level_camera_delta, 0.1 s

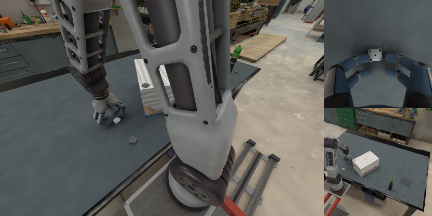R -237 424 344, -2 100 6, -69 3 -72, 29, tips 18 -23 131, 18 22 131, -18 23 131, -18 -23 131. Base. Camera 435, 0 72 70, 100 0 0

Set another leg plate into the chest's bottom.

R500503500500500500501t500500500i500500500m500500500r500500500 B500500500
